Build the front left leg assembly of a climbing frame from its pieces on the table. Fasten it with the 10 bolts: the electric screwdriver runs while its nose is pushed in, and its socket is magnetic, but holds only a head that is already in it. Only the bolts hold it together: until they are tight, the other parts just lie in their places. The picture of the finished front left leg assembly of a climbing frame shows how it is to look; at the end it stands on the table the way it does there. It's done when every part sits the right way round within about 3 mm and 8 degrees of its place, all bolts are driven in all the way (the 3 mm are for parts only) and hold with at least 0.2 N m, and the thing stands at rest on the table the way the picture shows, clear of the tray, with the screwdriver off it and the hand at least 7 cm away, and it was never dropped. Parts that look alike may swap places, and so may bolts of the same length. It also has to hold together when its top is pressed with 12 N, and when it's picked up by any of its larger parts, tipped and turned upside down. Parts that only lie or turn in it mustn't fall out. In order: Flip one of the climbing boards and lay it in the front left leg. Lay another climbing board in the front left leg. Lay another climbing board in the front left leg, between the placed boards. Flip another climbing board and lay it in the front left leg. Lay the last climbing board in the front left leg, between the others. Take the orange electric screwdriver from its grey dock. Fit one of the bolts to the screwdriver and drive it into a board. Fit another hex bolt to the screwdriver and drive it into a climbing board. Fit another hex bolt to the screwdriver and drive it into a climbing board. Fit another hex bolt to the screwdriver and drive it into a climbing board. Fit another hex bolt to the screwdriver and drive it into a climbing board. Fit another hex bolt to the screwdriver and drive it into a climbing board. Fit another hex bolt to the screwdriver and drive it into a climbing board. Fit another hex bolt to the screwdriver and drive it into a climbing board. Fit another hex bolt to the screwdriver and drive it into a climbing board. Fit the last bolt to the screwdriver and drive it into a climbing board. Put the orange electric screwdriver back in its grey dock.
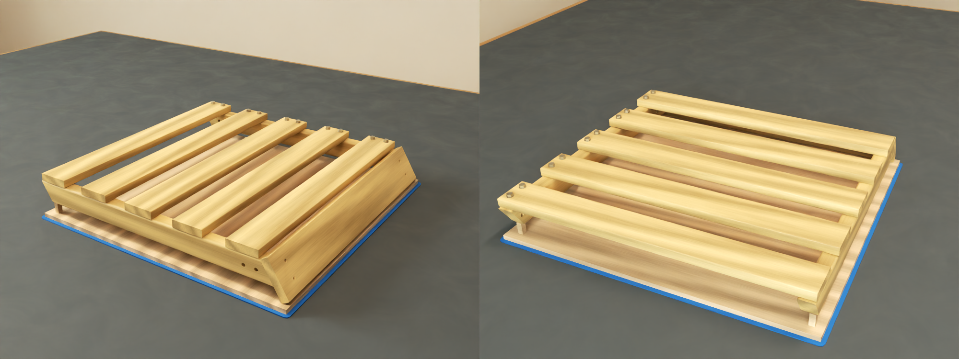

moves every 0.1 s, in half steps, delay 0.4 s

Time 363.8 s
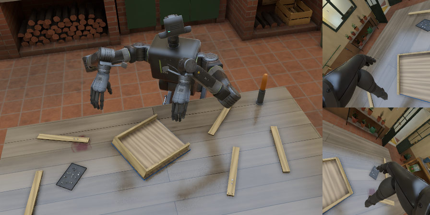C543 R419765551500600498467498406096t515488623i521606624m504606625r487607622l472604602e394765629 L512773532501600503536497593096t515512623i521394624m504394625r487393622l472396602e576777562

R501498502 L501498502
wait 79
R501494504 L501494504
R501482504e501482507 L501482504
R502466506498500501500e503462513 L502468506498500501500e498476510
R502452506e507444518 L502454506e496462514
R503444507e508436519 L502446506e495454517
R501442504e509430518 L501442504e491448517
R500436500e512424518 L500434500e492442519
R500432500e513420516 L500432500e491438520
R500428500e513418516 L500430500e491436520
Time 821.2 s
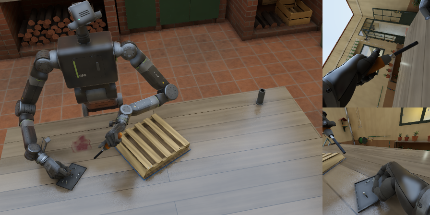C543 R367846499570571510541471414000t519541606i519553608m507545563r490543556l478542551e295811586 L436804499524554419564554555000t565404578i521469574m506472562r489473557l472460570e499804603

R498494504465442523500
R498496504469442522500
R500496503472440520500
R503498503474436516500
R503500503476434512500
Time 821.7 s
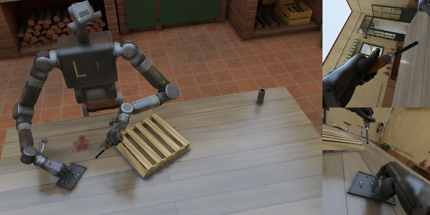C543 R367845499548587507581459457000t518541606i519553608m507545563r490543556l478542551e296808576 L438803499526555421563553557000t565404578i521469574m506472562r489473557l472460570e500803603

R501500504479434509500
R500500503481434508500
R501500504482432509500
R501500504482432509500
R501502504485430510500
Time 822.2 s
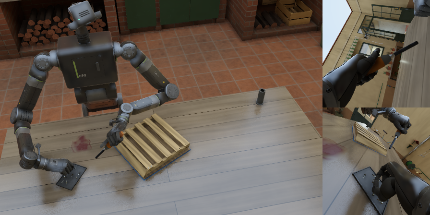C543 R368844500530595506594469517000t518541606i519553608m507545563r490543556l478542551e300803562 L438803499526555421563553557000t565404578i521469574m506472562r489473557l472460570e499803603

R500502503486432511500
R500500503488432510500
R499500506488430510500
R499500506490430510500e533464461
R499500506492432512500e527452458
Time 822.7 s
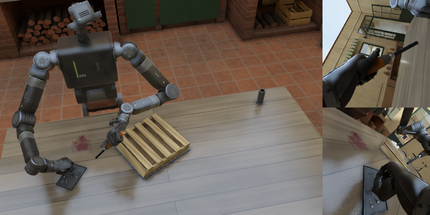C543 R368845502519598505567483572000t518541606i519553608m507545563r490543556l478542551e310797548 L438803499526555421563553557000t565404578i521469574m506472562r489473557l472460570e499803603

R498500504493432511500e526448459
R498504507495436509500e527454466
R498508507496442511500
R499512506498460507500e524486486
R498516504501478504500
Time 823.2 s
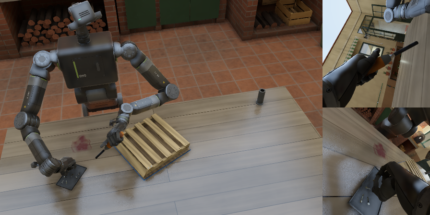C543 R368846505507600504514496599000t518541606i519553608m507545563r490543556l478542551e319788538 L438803499526555421563553557000t565404578i521469574m506472562r489473557l472460570e499803603

R497514503500490503500 L498496501
R498510501
Ri500495498
hold
R500498503
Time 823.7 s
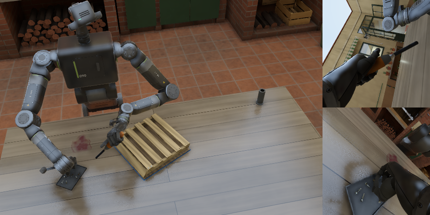C543 R367849506499600502472497596000t518541606i519553608m507545563r490543556l478542551e325782533 L438803499526555421563553557000t565404578i521469574m506472562r489473557l472460570e499803603

hold
hold
Rt500504498i500497499
Rt500501500i500499500
Rt500499500i500501500
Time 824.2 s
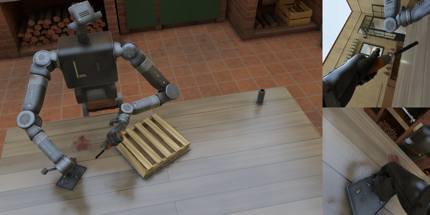C543 R366851506498600502470498595000t518541606i519553608m507545563r490543556l478542551e326782533 L438803499526555421563553557000t565404578i521469574m506472562r489473557l472460570e499803603

Rt500498500i500502500
Rt500497500i500503500
Rt500495500i499506500m500499504r500498502l500499501
Rm500498507r500499504l500500503
Rm500498507l500499504
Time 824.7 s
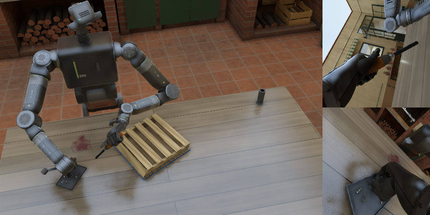C543 R366851506498600502470498595000t518540607i519553608m507545563r490543556l478542551e326782533 L438803499526555421563553557000t565404578i521469574m506472562r489473557l472460570e499803603

Rm500500506r500499506l501497504
Rm500501504l501498505
Rm500501503r500499505
Rr500500502
Rm499500502r500500502l500500501
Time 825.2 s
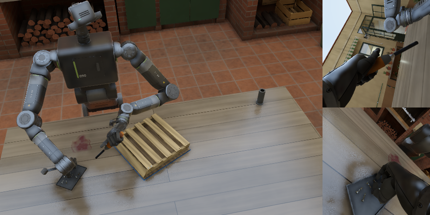C543 R366851506498600502470498595001t518535606i518560608m507543570r490542560l478541554e326782533 L438803499526555421563553557000t565404578i521469574m506472562r489473557l472460570e499803603

R500494500
R503488500m500500501
R508482504
R511478507e499484493
R515480509
R513486507
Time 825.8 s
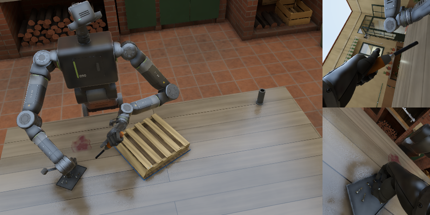C543 R366851506498600502470498595002t518535606i518560608m506543574r490540566l478539559e326782533 L438803499526555421563553557000t565404578i521469574m506472562r489473557l472460570e499803603

R509492505
hold
hold
hold
hold
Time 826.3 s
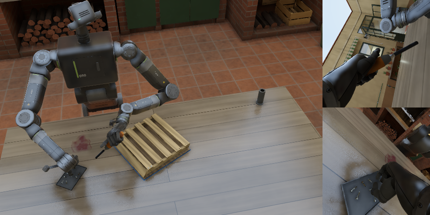C543 R370847507498600502470498595002t518535606i518560608m507543574r490540566l478539559e326780532 L438803499526555421563553557000t565404578i521469574m506472562r489473557l472460570e499803603

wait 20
R496502501503498500500
R493504501504496502500
R489510499508492504500
R485514497511490504500e525492493
R486518498512490503500
R489516499508492501500e525494496
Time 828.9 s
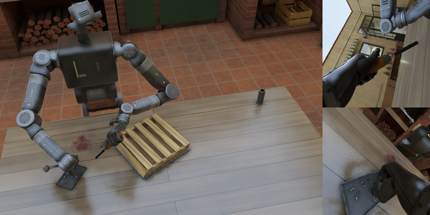C543 R369847507498600503469496595002t518535606i518560608m507543574r490540566l478539559e327780532 L438803499526555421563553557000t565404578i521469574m506472562r489473557l472460570e499803603

R496512501
R497506500
hold
hold
hold
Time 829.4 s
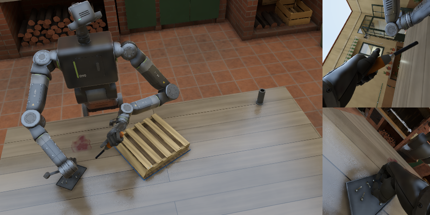C543 R366851507495599512462488592002t518535606i518560608m507543574r490540566l478539559e333779531 L438803499526555421563553557000t565404578i521469574m506472562r489473557l472460570e499803603

Rt499499500
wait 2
R498500501
R498500501501500502500
R500502503
Rt501499501
R500500503
Ri500499500
Rt500502499i500497498m500500499r500500499l501500500
